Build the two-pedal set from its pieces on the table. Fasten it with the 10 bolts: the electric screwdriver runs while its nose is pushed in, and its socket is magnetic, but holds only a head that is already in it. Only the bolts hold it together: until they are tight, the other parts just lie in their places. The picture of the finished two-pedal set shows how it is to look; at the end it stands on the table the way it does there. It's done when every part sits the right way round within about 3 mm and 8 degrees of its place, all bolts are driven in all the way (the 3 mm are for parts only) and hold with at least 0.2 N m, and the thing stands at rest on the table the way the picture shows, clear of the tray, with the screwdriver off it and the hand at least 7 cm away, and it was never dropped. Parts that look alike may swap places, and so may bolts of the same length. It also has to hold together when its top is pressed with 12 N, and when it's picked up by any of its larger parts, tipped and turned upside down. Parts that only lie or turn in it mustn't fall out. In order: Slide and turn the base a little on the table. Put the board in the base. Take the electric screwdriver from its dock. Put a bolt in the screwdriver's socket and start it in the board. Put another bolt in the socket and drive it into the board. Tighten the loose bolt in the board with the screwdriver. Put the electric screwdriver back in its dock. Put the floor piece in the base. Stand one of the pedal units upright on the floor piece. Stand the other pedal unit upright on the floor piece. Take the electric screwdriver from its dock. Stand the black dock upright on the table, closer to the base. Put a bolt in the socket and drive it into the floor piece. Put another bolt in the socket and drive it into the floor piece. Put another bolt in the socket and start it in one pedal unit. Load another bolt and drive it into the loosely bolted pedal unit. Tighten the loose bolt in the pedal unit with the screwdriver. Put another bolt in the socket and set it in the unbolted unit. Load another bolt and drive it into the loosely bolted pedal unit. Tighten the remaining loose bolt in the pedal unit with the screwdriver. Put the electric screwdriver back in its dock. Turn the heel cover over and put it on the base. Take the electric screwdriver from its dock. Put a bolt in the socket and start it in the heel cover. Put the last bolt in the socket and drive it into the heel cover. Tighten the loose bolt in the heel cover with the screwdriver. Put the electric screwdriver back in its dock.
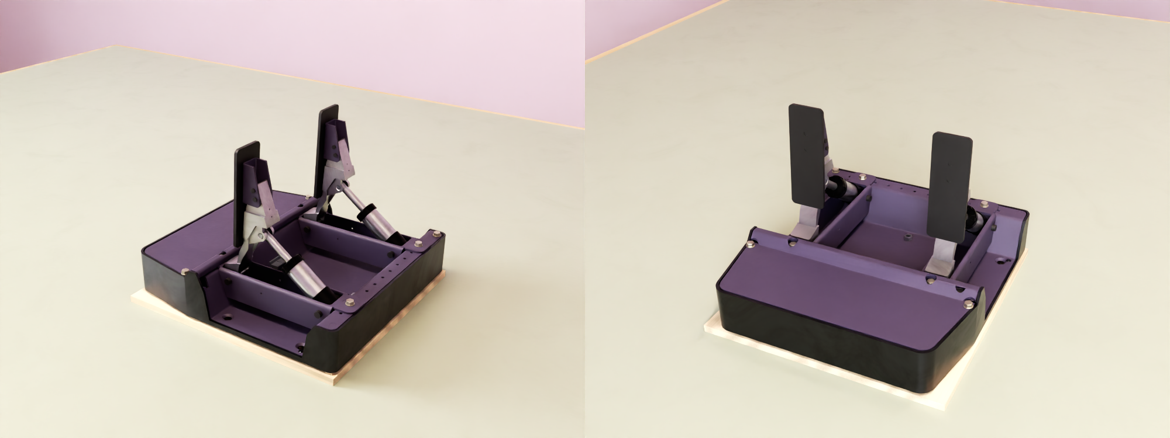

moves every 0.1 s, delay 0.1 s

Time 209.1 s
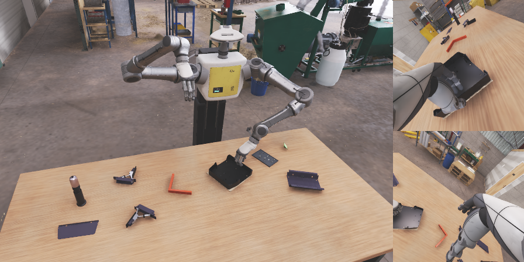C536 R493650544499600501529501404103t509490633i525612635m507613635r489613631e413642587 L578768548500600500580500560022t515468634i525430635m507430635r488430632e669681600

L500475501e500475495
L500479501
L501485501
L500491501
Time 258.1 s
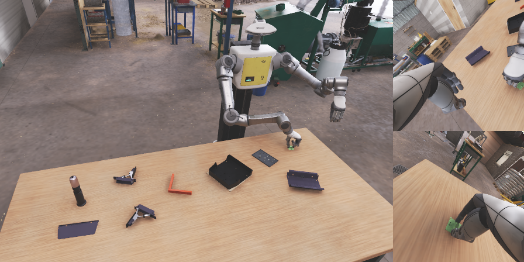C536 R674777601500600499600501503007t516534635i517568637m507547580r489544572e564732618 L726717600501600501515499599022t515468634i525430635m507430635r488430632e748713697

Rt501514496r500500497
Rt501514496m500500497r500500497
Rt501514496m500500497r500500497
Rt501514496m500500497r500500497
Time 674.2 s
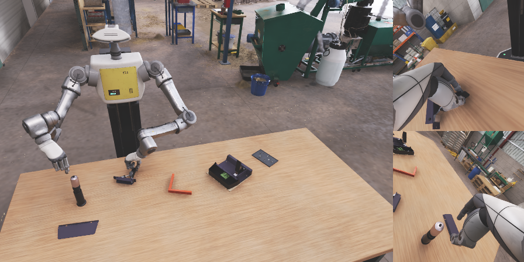C536 R350714469499600499578500438024t514522634i516579636m507547580r489544571e300720542 L414776533500600498599500488000t516463634i520442635m507453573r489456565e490726598

Lt503478492m500500497r500499497
Lt503478492m500499498
Lt503478492m500499498r500499499
Lt503478492m500499499r500499499
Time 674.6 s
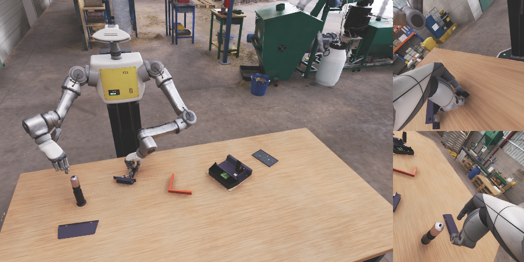C536 R350714469499600499578500438024t514522634i516579636m507547580r489544571e300720542 L414776533500600498599500488000t516463634i520442635m507452568r489454560e490726598

Lt503478492m500499499
Lt503478492
Lt504478492
Lt504478492
Lt504478492
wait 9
Lt505478491
Lt505477491i501518492
Lt505478492
Lt505478492
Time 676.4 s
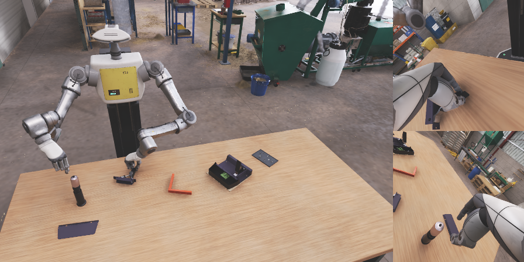C536 R350714469500600499578500438024t514522634i516579636m507547580r489544571e300720542 L413776533500600498599500488000t516463634i518442635m507451568r489454560e490726598

L499498501500498500500t505477492
L497498502500496500500t505477492i503518493
L494497503500492500500t505477492
L491497504500489501500t505477491
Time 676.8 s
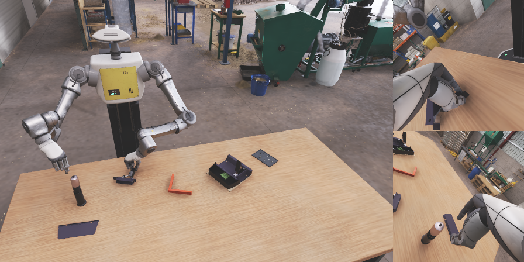C536 R350715469500600499578500438024t514522634i516579636m507547580r489544571e300720542 L412776534500600498600500493000t516463634i518441635m507451568r489454560e490727599

L488497503500485501500t505477491
L487497503499483500500t505477491
L485498503499482500500t505477491
L485498502499482500500t505477491
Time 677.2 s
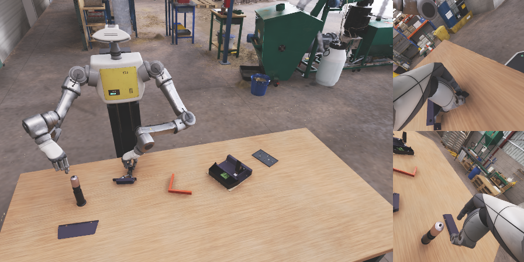C536 R350714469500600499578500438024t514522634i516579636m507547580r489544571e300720542 L408775534501600498599500513000t516463634i518441635m507451568r489454560e489731603

L485498501500482500500t505478491
L485498500499483501500t505478491
L485498499499482501500t505478492
L485499498499482500500t505478492
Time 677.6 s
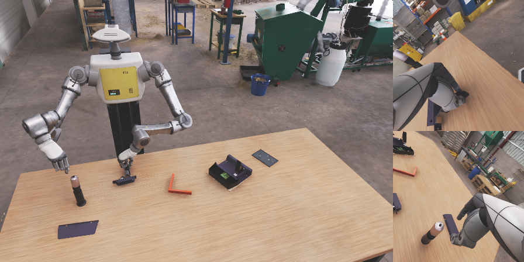C536 R350715469500600499578500438024t514522634i516579636m507547580r489544571e300720542 L402775534501600498592500538000t516462634i518441635m507451568r489454560e484737607

L486499497499482500500t505478492
L487499496499482500500t505477492e473517508
L487499495499482500500
L487499494500482500500
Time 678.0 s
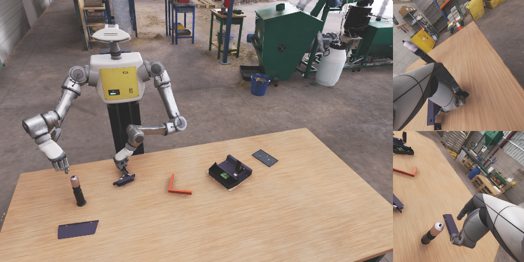C536 R350714469500600499578500438024t514522634i516579636m507547580r489544571e300720542 L396775533501600498579500561000t516462634i518441635m507451568r489454560e474744611

L488499494500484500500
L490499495499486499500t505478491
L493500497499489499500t505478491e486505500
L496499498499493500500t505478491
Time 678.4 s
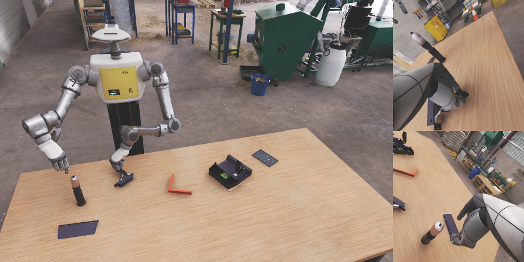C536 R350715469500600499578500438024t514522634i516579636m507547580r489544571e300720542 L391775530502600499564500577000t516462634i518441635m507451568r489454560e464749612

L498498499499497500500i503519492e500498496
hold
hold
hold
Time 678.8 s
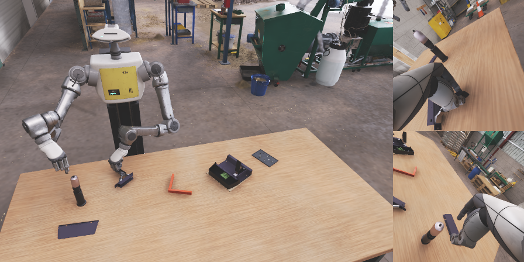C536 R350714469500600499578500438024t514522634i516579636m507547580r489544571e300720542 L390775530502600499561500579000t516462634i518441635m507451568r489454560e462749611

hold
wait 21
L501498501500499501500
L502495501501499503500
L504490499503499506500
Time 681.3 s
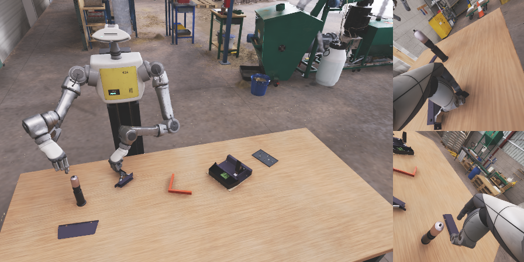C536 R350715469500600499578500438024t514522634i516579636m507547580r489544571e300720542 L390774530501600499560500580000t516462634i518441635m507451568r489454560e462749612

L507485497505499509500
L512479494507499512500
L516474492508499514500
L520471488509499515500
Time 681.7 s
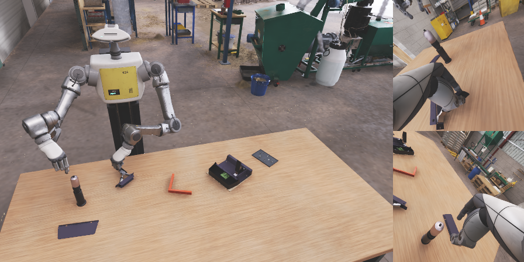C536 R350715469500600499578500438024t514522634i516579636m507547580r489544571e300720542 L393768528487599508559501581000t516462634i518441635m507451568r489454560e465748610

L522471486510499515500
L524475486510499515500
L524480486510499515500
L523485487510500515500t504479492
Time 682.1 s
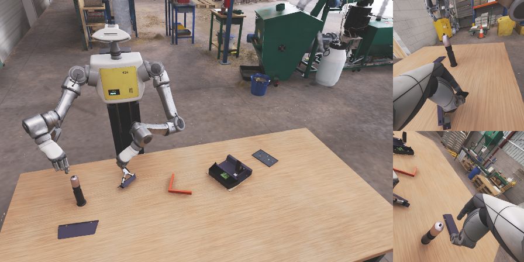C536 R350715469500600499578500438024t514522634i516579636m507547580r489544571e300720542 L401757522466591522558501582000t517462634i518441635m507451568r489454560e471742605

L521490488510500515500
L519494489510500515500
L518496489510500515500
L518498489510499515500
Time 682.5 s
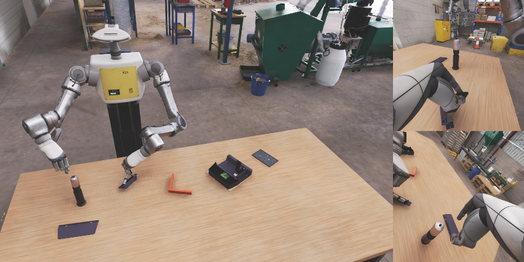C536 R350714469500600499578500438024t514522634i516579636m507547580r489544571e300720542 L408753517448577536558501581000t517462634i518442635m507451568r489454560e475738601

L518499490510499515500
L516500491509500514500
L514500491508500512500
L510500493507500509500t504478492
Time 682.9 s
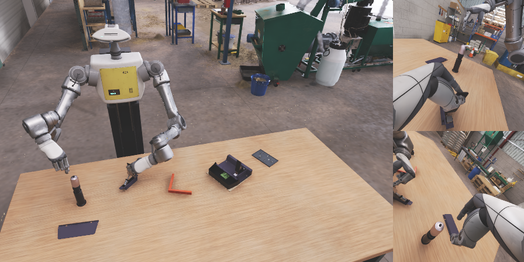C536 R350715469499600499578500438024t514522634i516579636m507547580r489544571e300720542 L415752512432557547558501582000t517462634i518442635m507451568r489454560e474734596

L507500496505500506500
L504499498502500503500
hold
hold
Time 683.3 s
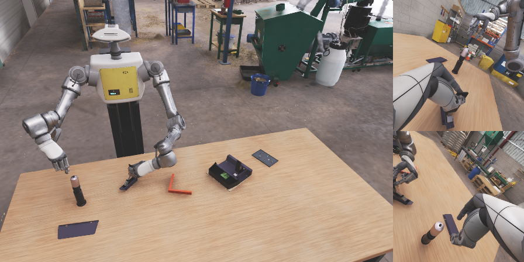C536 R350714469499600499578500438024t514522634i516579636m507547580r489544571e300720542 L417752510429550550558500582000t517462634i518442635m507451568r489454560e473733594

L500499502500500500500
hold
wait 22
L500499501t503482494i502515494
Lt501493498i501506498
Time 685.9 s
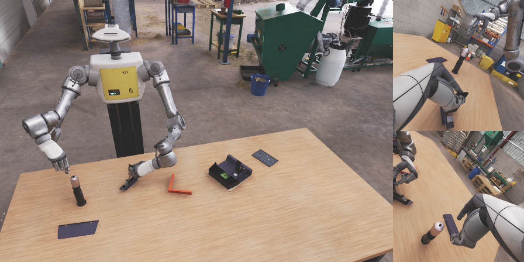C536 R350714469499600499578500438024t514522634i516579636m507547580r489544571e300720542 L417752511429550550558500582000t516462634i518442635m507451568r489454560e473733594

Lt500500499i500499500
Lt500500499
Lt500500499i500499500
Li500498500
Lt500501500i500496500
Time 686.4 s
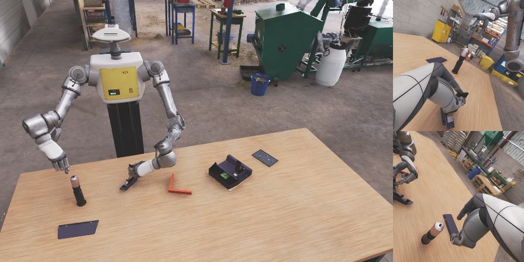C536 R350714469499600499578500438024t514522634i516579636m507547580r489544571e300720542 L417752511429550550558500582003t516465634i518441635m507451568r489454560e473733594

Lt499505500i499490500m500500502r500501503
Lt498509500i498487500m500502507r500502506
Lt498511500i499487500m500501505r500502508
Lt498510500i499490500m500501507r500502507
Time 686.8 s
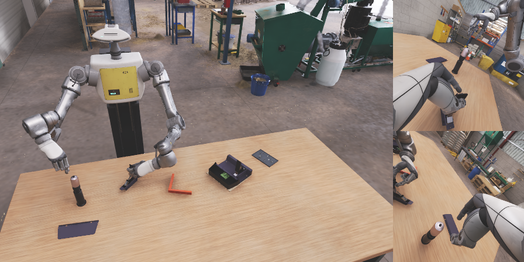C536 R350714469499600499578500438024t514522634i516579636m507547580r489544571e300720542 L417752511429550550558500582012t515470634i517432635m507452571r489455563e473733594

Lt499504500m500500506r500501505
Lm500500506
Lt500499500m500500502
Lm500500501r500500501
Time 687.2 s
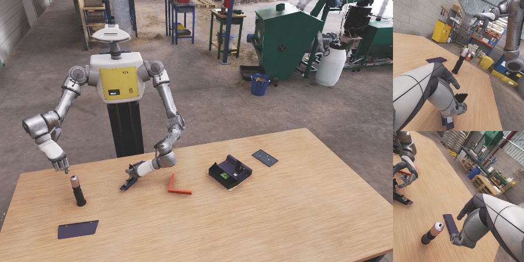C536 R350714469500600499578500438024t514522634i516579636m507547580r489544571e300720542 L417752511429550550558500582025t514478634i516422635m507453579r489457570e473733594

hold
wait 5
L502498500
L505497499
L508494496
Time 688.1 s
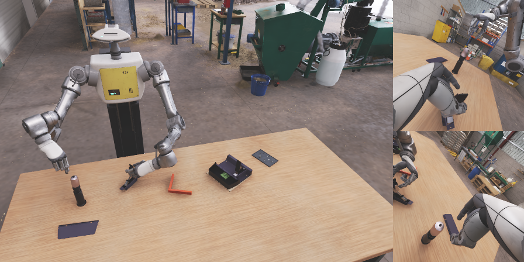C536 R350714469500600499578500438024t514522634i516579636m507547580r489544571e300720542 L417752510429550550558500582024t514478634i516422635m507453580r489457571e473733593

L511492494
L513490493
L514490493
L511492495
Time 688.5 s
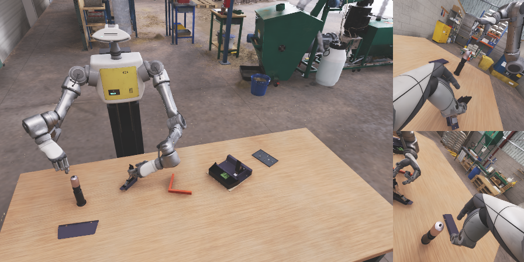C536 R350714469499600499578500438024t514522634i516579636m507547580r489544571e300720542 L422749507429550550558500582024t514478634i516422635m507453580r489457571e475730591

L507494497
L504496499
hold
hold
